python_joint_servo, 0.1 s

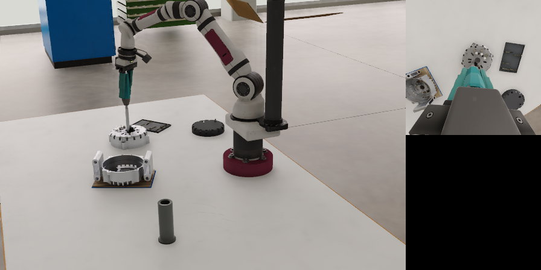R joints 49 33 80 -19 69 -19, 327 -371 964, 10 -11 -99, -75 -66 -1, 31. Camera 748 1583 1561, -32 -87 -36, -93 36 -2
arm.servo_j([0.851, 0.578, 1.391, -0.329, 1.205, -0.336])
arm.gripper.move(0.031)

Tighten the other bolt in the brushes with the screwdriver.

arm.servo_j([0.849, 0.578, 1.402, -0.325, 1.186, -0.328])
arm.gripper.move(0.021)
